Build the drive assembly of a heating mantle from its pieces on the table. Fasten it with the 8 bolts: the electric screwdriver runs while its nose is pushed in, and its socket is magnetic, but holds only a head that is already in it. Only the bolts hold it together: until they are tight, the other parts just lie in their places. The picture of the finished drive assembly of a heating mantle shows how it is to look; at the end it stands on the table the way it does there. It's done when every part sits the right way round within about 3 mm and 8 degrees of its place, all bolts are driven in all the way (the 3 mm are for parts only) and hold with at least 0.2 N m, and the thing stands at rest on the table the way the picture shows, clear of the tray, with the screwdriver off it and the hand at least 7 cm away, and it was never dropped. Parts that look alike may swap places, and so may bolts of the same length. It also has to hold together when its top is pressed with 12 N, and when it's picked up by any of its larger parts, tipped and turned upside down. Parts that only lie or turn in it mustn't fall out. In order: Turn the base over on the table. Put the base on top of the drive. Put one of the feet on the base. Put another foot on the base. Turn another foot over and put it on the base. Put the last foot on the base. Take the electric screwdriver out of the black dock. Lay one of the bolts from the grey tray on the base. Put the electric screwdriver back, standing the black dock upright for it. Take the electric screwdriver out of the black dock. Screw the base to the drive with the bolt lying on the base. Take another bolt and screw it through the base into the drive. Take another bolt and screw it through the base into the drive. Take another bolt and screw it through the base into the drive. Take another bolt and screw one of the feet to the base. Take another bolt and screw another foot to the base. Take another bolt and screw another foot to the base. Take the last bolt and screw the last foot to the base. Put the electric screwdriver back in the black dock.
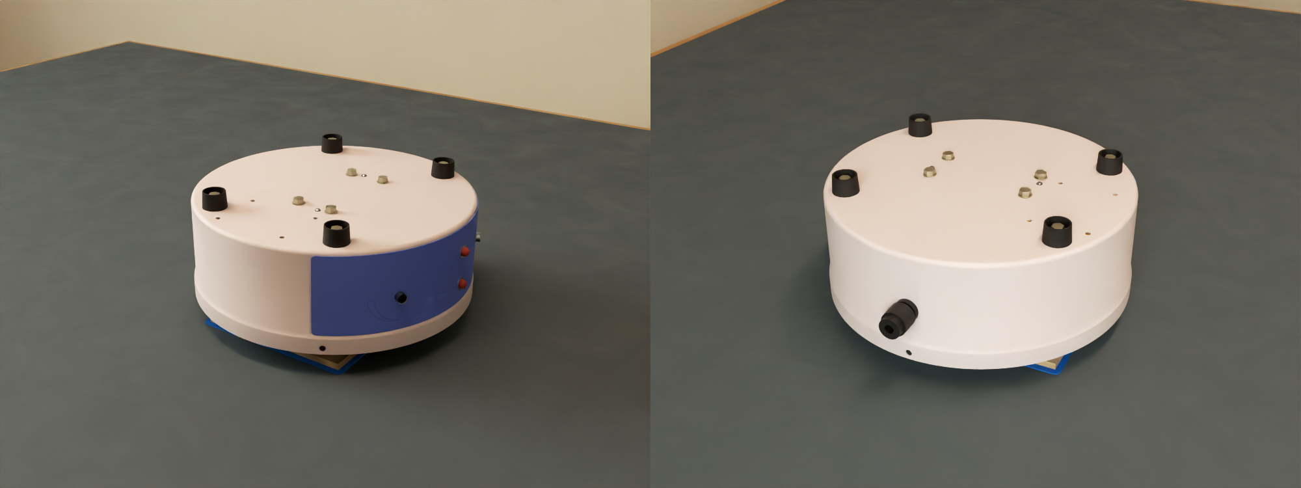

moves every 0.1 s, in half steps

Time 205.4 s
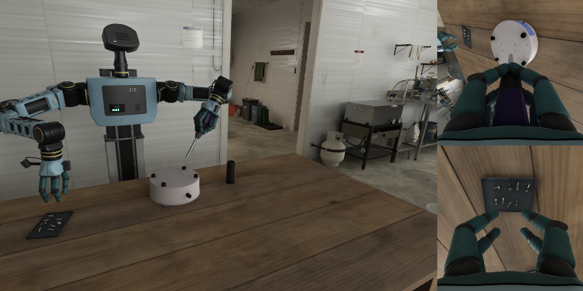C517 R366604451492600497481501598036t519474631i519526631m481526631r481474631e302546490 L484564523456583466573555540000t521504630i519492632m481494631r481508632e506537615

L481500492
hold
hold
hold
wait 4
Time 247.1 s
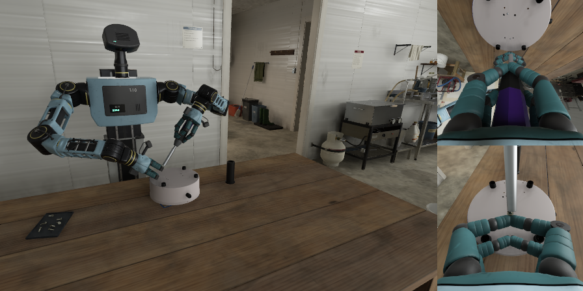C517 R445603495565557550561501420000t519495609i519506608m481505609r481495609e336568492 L465569510450577461562501421000t521503630i519492632m481496631r481508631e505550603

L495498503523464517500
L494498501523462517500
L494496499523462517500
L496496499523462517500
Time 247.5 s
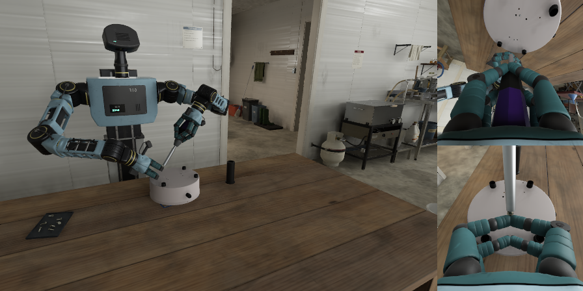C517 R445603495565557550561501421000t519495609i519506608m481505609r481495609e336568492 L464569511451578461578520441000t521503630i519492632m481496631r481508631e505549603

L498498500521462516500
L498500500522464514500
L500500502522464514500
L498500502523464517500
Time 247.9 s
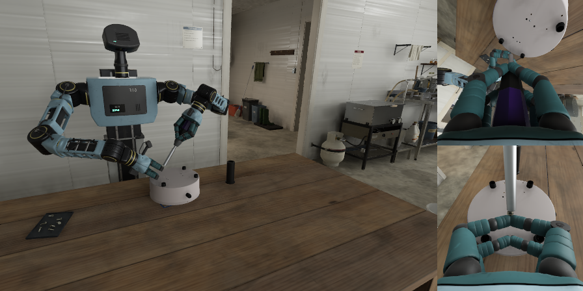C517 R445603495565557550561501420000t519495609i519506608m481505609r481495609e336568492 L464569511452578461586535463000t521503630i519492632m481496631r481508631e505549603

L495500503523462517500
L495498503523462517500
L496496501522462514500
L496496499523462517500
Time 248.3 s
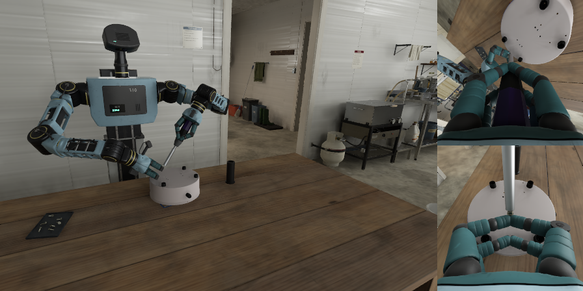C517 R445603495565556550561501421000t519495609i519506608m481505609r481495609e336568492 L464569511453579461588547490000t521503630i519492632m481496630r481508631e506548603

L496498499523464517500
L496498499523464517500
L496500501522464514500
L498498502516472511500
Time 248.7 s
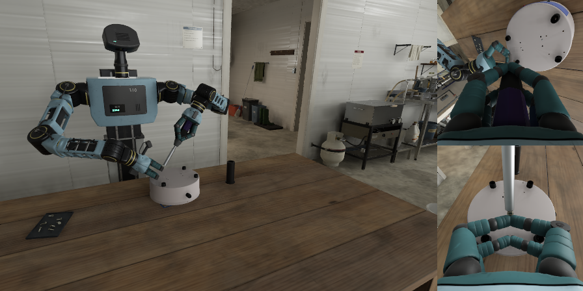C517 R445603495565557550561501421000t519495609i519506608m481505609r481495609e336568492 L464569511453580462581556517000t521503630i519492632m481496630r481508631e506548602

hold
L498498502
L496500501
hold
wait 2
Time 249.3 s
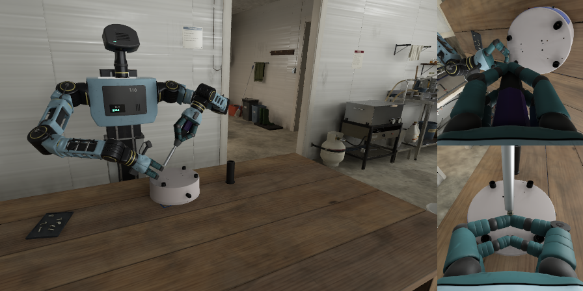C517 R445603495565557550561501421000t519495609i519506608m481505609r481495609e336568492 L464569511454580461579557524000t521503630i519492632m481496630r481508631e506548602

hold
Rt500510490
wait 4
L498498502
L500494502
L503490505
L505488505504494503500
R498500502 L505486505507488505500
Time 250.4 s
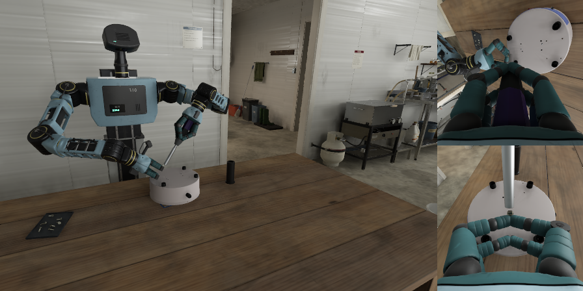C517 R445603495565556550561501421000t519495609i519506608m481505609r481495609e336568492 L465568511454580462578558526000t521503630i519492632m481496630r481508631e506547602

L501486504511484506500
L499488504511484506500
L497492504507488505500
L498496502504494503500
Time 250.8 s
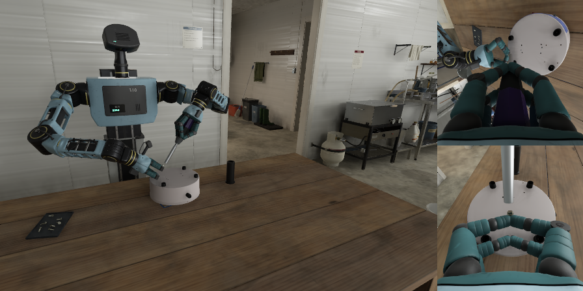C517 R445603495565557550561501421000t519495609i519506608m481505609r481495609e337568492 L465566511454580462572559536000t521503630i519492632m481496630r481508631e506547602

L498496502
hold
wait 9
L494500499
L491502494
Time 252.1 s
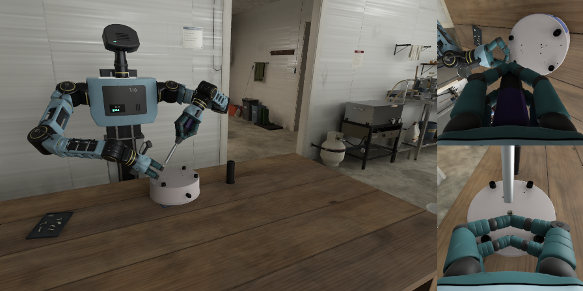C517 R445603495565557550561501420000t519495609i519506608m481505609r481495609e336568492 L465566511454580462572559536000t521503630i519492632m481496630r481508631e506547602

L487506491
L487508491
L491508496495510495500
L496506501488524489500
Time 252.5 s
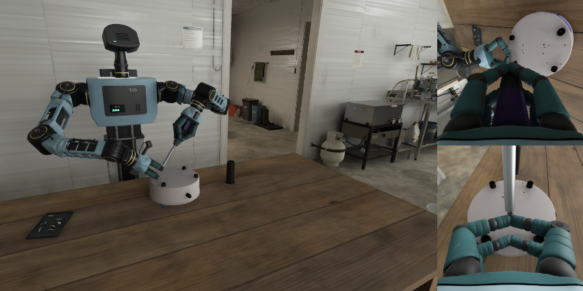C517 R445603495565557550561501420000t519495609i519506608m481505609r481495609e336568492 L463568510454580462573559535000t521503630i519492632m481496630r481508631e506548600

R498496502 L497502504480534486500
L495500503479538484500
R498496502 L494496501479538484500
L494496499479538484500
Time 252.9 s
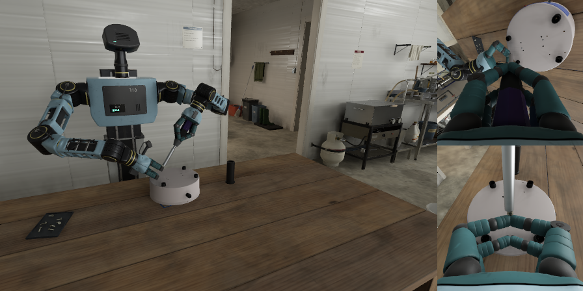C517 R445603495565557550561501420000t519495609i519505608m481505609r481495609e336568492 L463568510453580463583554511000t521503630i519492632m481496630r481508631e506548600

L494496499477538483500
L498498500477538483500
L498500502479538484500
L499500504479538484500
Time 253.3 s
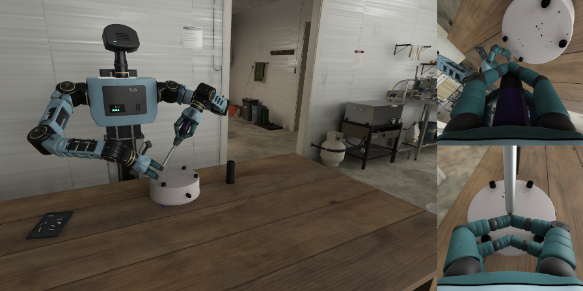C517 R445603495565557550561501420000t519495609i519505608m481505609r481495609e336568492 L464568510452580463588545484000t521503630i519492632m481496630r481508631e505549600

L497500504479538484500
L495498503479538484500
L495498503479538484500
L496498501479538484500
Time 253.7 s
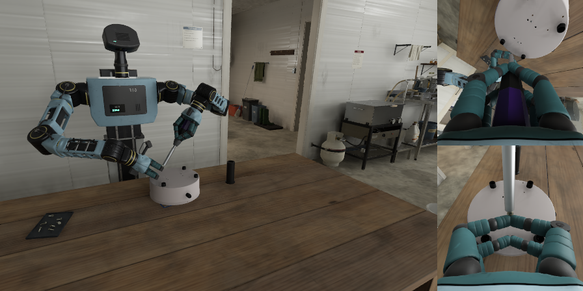C517 R445603495565557550561501420000t519495609i519505608m481505609r481495609e336568492 L464569510451579464585533458000t521503630i519492632m481496630r481508631e505549600

L496498501479538484500
L496498499479538484500
L498498502479538484500
L500498502479538484500
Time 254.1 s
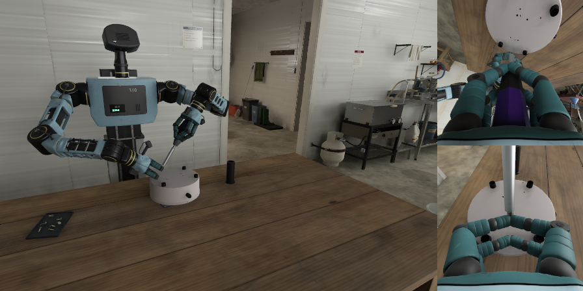C517 R445603495565557550561501420000t519495609i519505608m481505609r481495609e336568492 L464568510451580464576519438000t521503630i519492632m481496630r481508631e505550599

L498500502479538484500
L498498502479538484500
L496498501484528489500
hold
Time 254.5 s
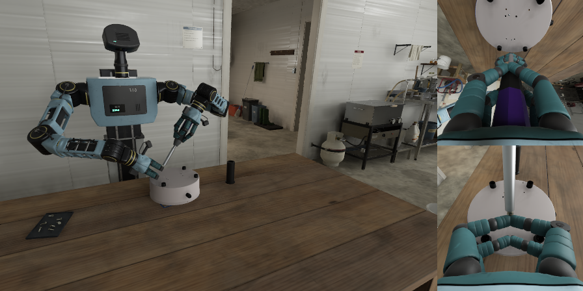C517 R445603495565557550561501420000t519495609i519505608m481505609r481495609e336568492 L464569510451580466559502419000t521503630i519492632m481496630r481508631e505551599

L496498501496504497500
hold
hold
L498498502
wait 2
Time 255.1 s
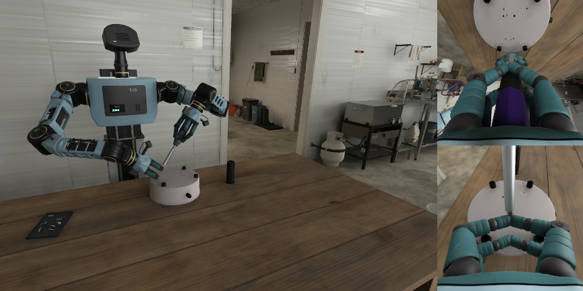C517 R445603495565557550561501420000t519495609i519505608m481505609r481495609e336568492 L464569510451580465558500418000t521503630i519492632m481496630r481508631e505551599

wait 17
Rt500509492i500488490m500487488r500514488
Rt500504497i500495497m500494496r500506496
Rt500499500i500501500m500501500r500499500
Rt500497500i500503500m500503500r500497500
Rt500495500i500505500m500505499r500495499
R498500502t500491500i500508500m500508499r500492499
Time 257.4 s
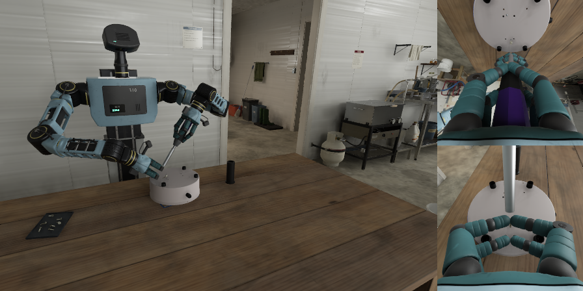C517 R445603495565557550561501420000t519493609i519508609m481508609r481492610e336568492 L464569510451580465558500418000t521503630i519492632m481496630r481508631e505551599

Rm500507500
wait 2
Ri500501500
hold
R494494501 L501490506502496500500
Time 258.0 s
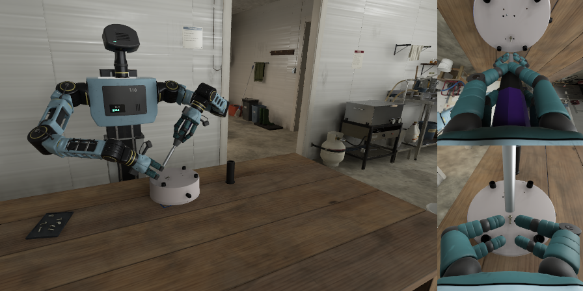C517 R445603495565557550561501421013t519485609i519514609m481515609r481485609e336568492 L464569510451580465558500418000t521503630i519492632m481496630r481508631e505551599

R488488498 L502482511506492499500
R481480492 L498478510515482499500
R474476487 L491482502523474498500
R467480481500502502500 L482486497527468499500
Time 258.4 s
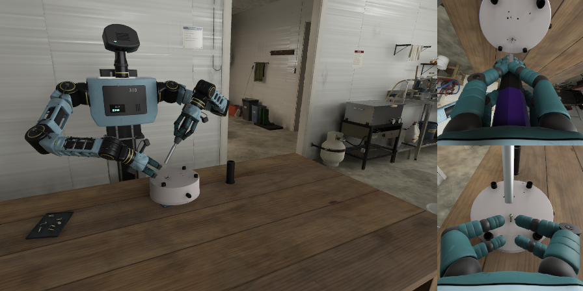C517 R442600494565557550561501420013t519485609i519515609m481515609r481485609e334567491 L464566511454582467565506424000t521503630i519492632m481496630r481508631e505549597

R459492478498504508500 L479490494527464497500
R446500473497508516500 L477490493527464497500
R428504470495512524500 L479490494527462495500
R410506460494516529500 L481490494525462495500
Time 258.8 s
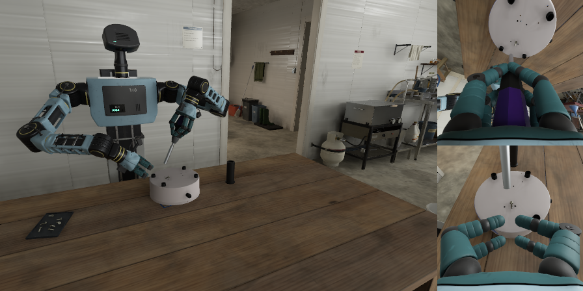C517 R434600489563563546557504418013t519485609i519515609m481515609r481485609e327564490 L461565510462588472580517442000t521503630i519492632m481496630r481508631e504548589

R397510451494520531500 L479492494524462494500
R395514445493522533500 L479494494522462494500
R395520445493522533500t500499500i500501500m500501500r500499500 L479494494522462494500
R398524448492522533500 L479496492522460494500
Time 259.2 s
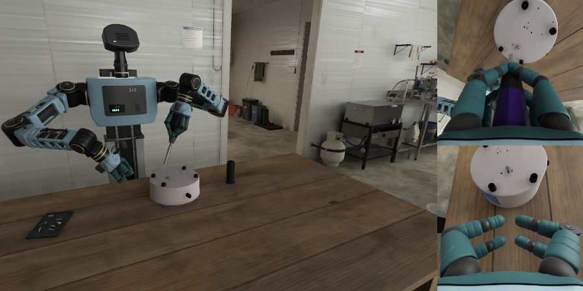C517 R415602480555576536544510411013t519485609i519515609m481515609r481485609e315559489 L458564509471593477592520466000t521503630i519492632m481496630r481508631e503547582

R399528452492522531500t500498500i500502500m500502500r500498500 L479498492522460494500
R401532456492522531500 L477498493520460492500e488482457
R401536456490522529500t500498500i500502500m500502500r500498500 L479498494518460491500e491466464
R403538457488522528500 L479498494516458491500e492460466
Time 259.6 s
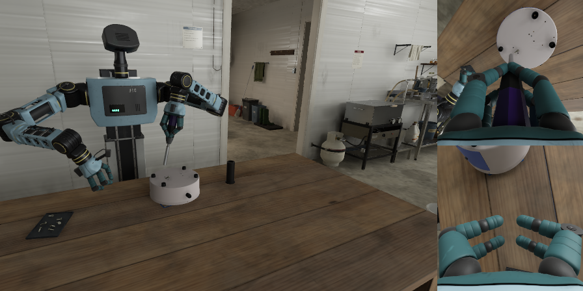C517 R397608471544586525529512405017t519483609i519517609m481517609r481483609e305555491 L454565507480597484598519492000t521503630i519492632m481496630r481508631e501544574

R404540457489522526500t500498500i500502500m500502500r500498500e461480513 L481498494516458491500e492456468
R407542455489522526500 L479500494514458491500e488460467
R407542453489524524500t500498500i500502500m500502500r500498500 L479500494514458489500e486456467
R406546457487524524500 L479502494512458488500e482460466
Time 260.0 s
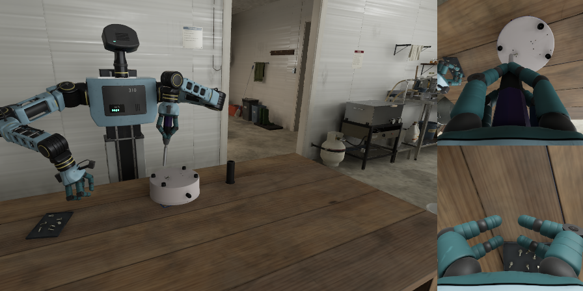C517 R380615463533593513514509401021t519481609i519518609m481519609r481481609e298551494 L450565506490599489597512519000t521503630i519492632m481496630r481508631e499536568

R410548462485524524500i500502500e475494515 L481504494512460488500e482458468
R425550469488520520500i500501500m500501500r500499500 L485510495510464490500
R445556477491516515500 L488520500508470491500
R468550486494510509500 L493526503503482494500
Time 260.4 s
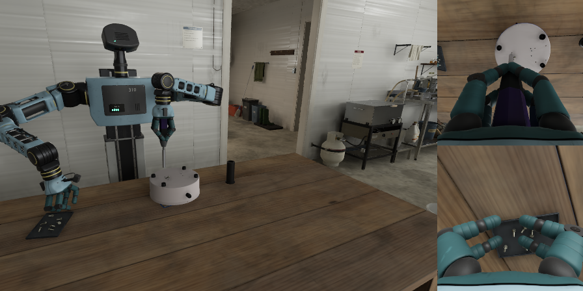C517 R366624456523597503500503400024t519480609i519520609m481520609r481480609e294551496 L447567504498600495591504542000t521502630i519492632m481496630r481508631e496531563

R483544493 L497530506
R492528498 L499524506500498500500
R498514502
L499502504
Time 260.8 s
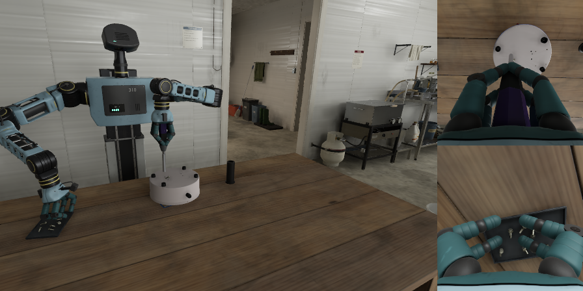C517 R364631455521598502498502400024t519480609i519520609m481520609r481480609e295552497 L447572505499600496589502545000t521502630i519492632m481496630r481508631e496533563

hold
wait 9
L502498500
L505498497
L505498497
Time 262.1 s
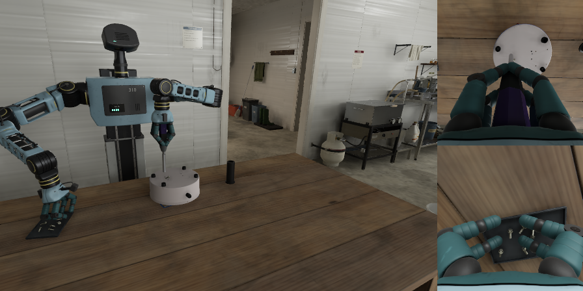C517 R364631455521598501498502400024t519480609i519520609m481520609r481480609e295553497 L447572504499600496589502545000t521502630i519492632m481496630r481508631e496533563

L504500499
L502502502
L500504502
L500506502
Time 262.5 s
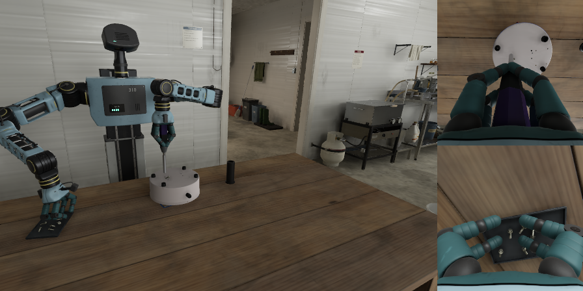C517 R364631455521598501498502400024t519480609i519520609m481520609r481480609e295553497 L448573504499600496589502545000t521502630i519492632m481496630r481508631e496533563

L500506502
L502506502
hold
L499502504
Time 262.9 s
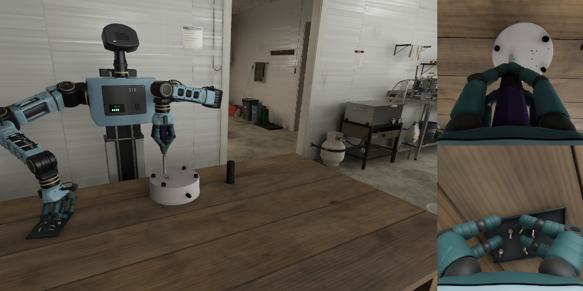C517 R364631455521598501498502400024t519480609i519520609m481520609r481480609e295553497 L448574504499600496589502545000t521502630i519492632m481496630r481508631e496534563

L499500504
hold
L500500502
hold
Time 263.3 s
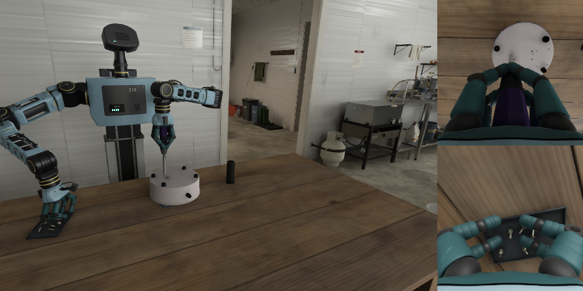C517 R364631455521598501498502400024t519480609i519520609m481520609r481480609e295553497 L448575504499600496589502545000t521502630i519492632m481496630r481508631e496534563

hold
hold
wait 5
Le496514497
hold
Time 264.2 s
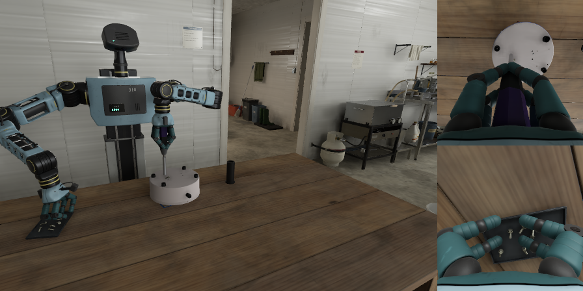C517 R364631455521598501498502400024t519480609i519520609m481520609r481480609e295552496 L447575504499600496589503545000t521502630i519492632m481496630r481508631e496535563

hold
hold
hold
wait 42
L502488502
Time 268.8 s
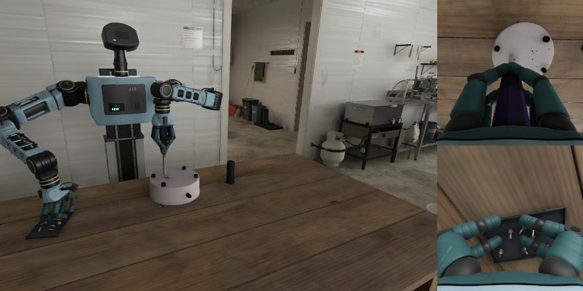C517 R364631455521598501498502400024t519480609i519520609m481520609r481480609e295552496 L448575504499600496589502545000t521502630i519492632m481496630r481508631e496536563

L502472502
L509456506498500502500e507468505
Re502502498 L522452510495500505500
L543456519492498511500
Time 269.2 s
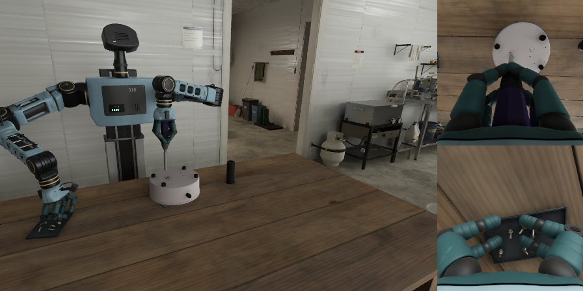C517 R364631455521598501498502400024t519480609i519520609m481520609r481480609e295553497 L450568504497600494589505545000t521502630i519492632m481497630r481508631e497532564

L564464527489498516500
L579476532486498518500
L587482533486498520500
L590486532486500520500
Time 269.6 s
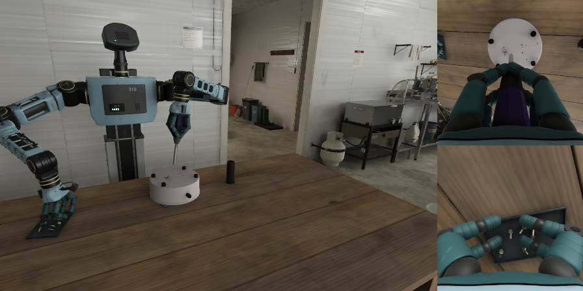C517 R364631455521598501498502400024t519480609i519520609m481520609r481480609e295552496 L461565509488598487588517545000t522502630i519492632m481497630r481508631e504532579

L590488530486498520500
L590488530484498519500
L590488530484498521500
L590488532484498521500
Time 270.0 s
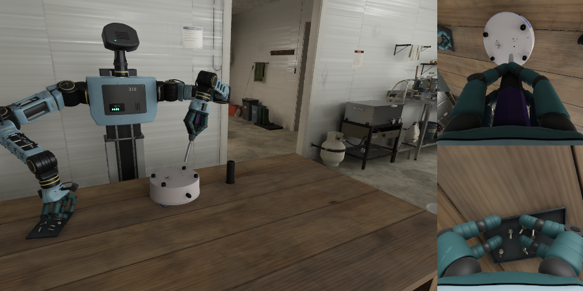C517 R364631455521598501498502400024t519480609i519520609m481520609r481480609e295552496 L477563513475594477584532543000t522502630i519492632m481497630r481508631e507533596

L590488532486498522500
L587490533486498520500
L585490535486498520500
L579494534486500520500
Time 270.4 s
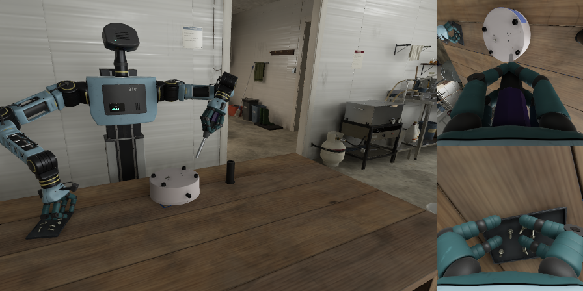C517 R364631455521598501498502400024t519480609i519520609m481520609r481480609e295552496 L495561519462587467577549540000t522502630i519492632m481497630r481508631e507533608

L573494531486500518500
L561496522489498514500
L542496514492498511500m500528479
L523496509
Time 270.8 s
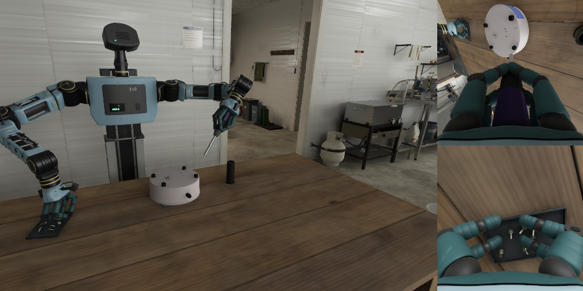C517 R364631455521598501498502400024t519480609i519520609m481520609r481480609e295552496 L505560522455581462573558537000t522502630i519492632m481497630r481508631e507533613

L509496506
hold
hold
L498498502
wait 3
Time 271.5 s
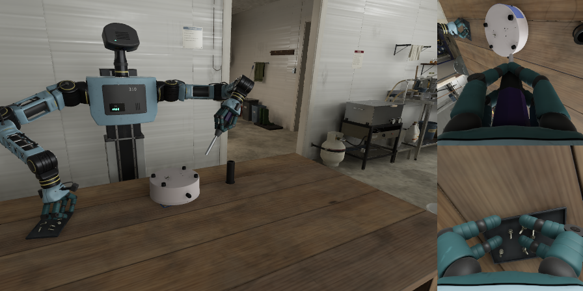C517 R364631455521598501498502400024t519480609i519520609m481520609r481480609e295552496 L506560523454580461572559537000t522502630i519492632m481497630r481508631e507533614

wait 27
R498496502m500499500r500501500
R498486502t500502499i500497498m500496498r500504498
R502474502t500504498i500493496m500493496r500507496
R513472509500496500500t500507496i500490494m500490494r500510494
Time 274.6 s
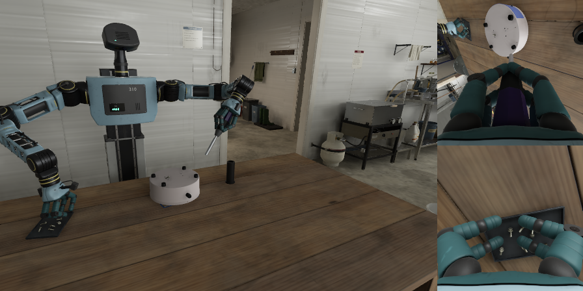C517 R364629455521598501498502400020t519482608i519517608m481517608r481483608e295551496 L506560523454580462572559537000t522502630i519492632m481497630r481508631e507533614

R529476518500492500500t500505497i500492496m500492496r500508496
R553478531500486502500t500498502i500504503m500504503r500496503
R574474541500482502500
R590470550500478500500
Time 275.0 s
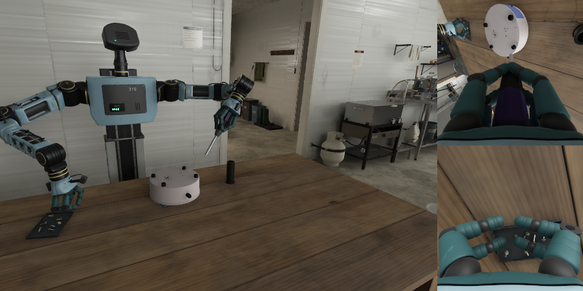C517 R372624459520598502505501400016t519484608i519515607m481515607r481485607e298552494 L506560523454580462572559537000t522502630i519492632m481497630r481508631e507533614

R595468555500476500500i500503502
R599468558500476500500
R601466558500476500500
R598466560500476500500
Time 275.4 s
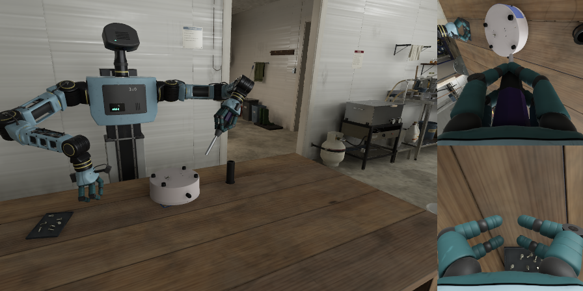C517 R390619469518598505519501402020t519482609i519518609m481518609r481482609e309554490 L506560523454580462572559537000t522502630i519492632m481497630r481508631e507533614

R596466562500474500500
R594470559500474500500
R595472557500474500500
R595472555500476498500
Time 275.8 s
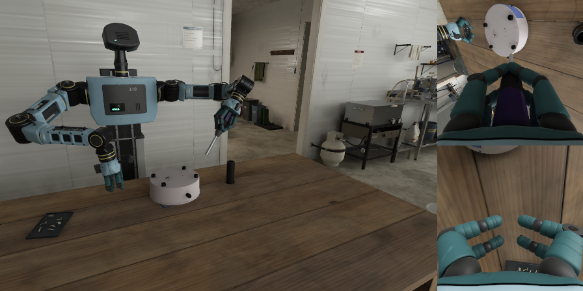C517 R407613479517598508535502406020t519482609i519518609m481518609r481482609e324556486 L506560523454580462572559537000t522502630i519492632m481497630r481508631e507533614

R593468555500476498500
R593468555500476498500
R595470555500476498500
R595470557500476498500
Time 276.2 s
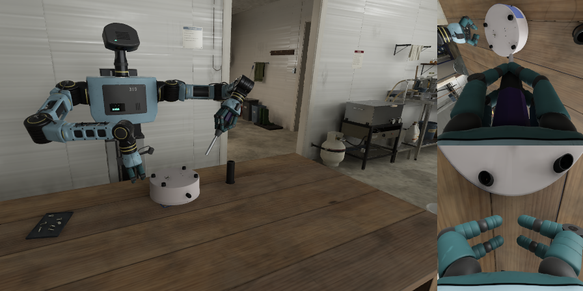C517 R425608488516598511548502412020t519482609i519518609m481518609r481482609e341555486 L506560523454580462572559537000t522502630i519492632m481497630r481508631e507533614

R596470560500476498500
R594468559500476498500
R593470557501476496500
R585486547499478496500
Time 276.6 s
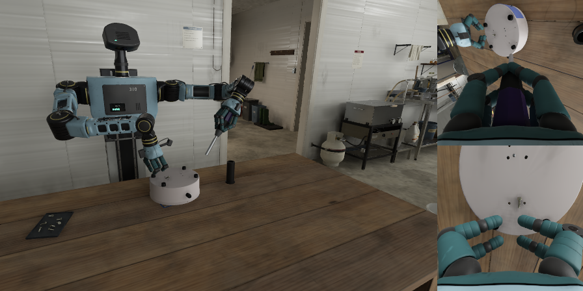C517 R442603498514598514561503421020t519482609i519518609m481518609r481482609e359552490 L506561523454580462572559537000t522502630i519492632m481497630r481508631e507533614

R570506538499482496500
R544524523
R522532512
R506524503
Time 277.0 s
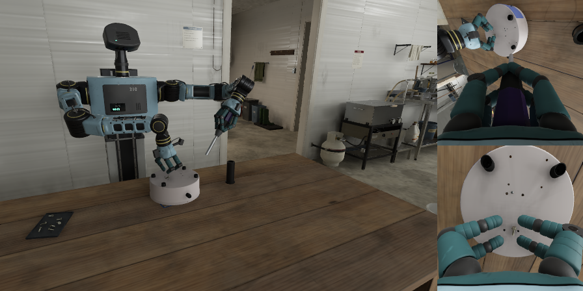C517 R453606503514598515567502426020t519482609i519518609m481518609r481482609e369552496 L506561523454580462572559537000t522502630i519492632m481497630r481508631e507533614

R498512502
hold
hold
R498500502500498500500
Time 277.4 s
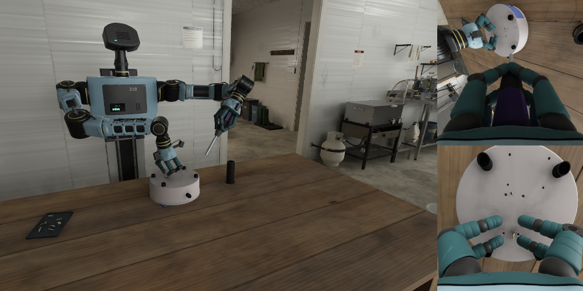C517 R453608503514598514567501426020t519482609i519518609m481518609r481482609e369553496 L506560523454580462572559537000t522502630i519492632m481497630r481508631e507533614

hold
hold
hold
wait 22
R496500499500504500500
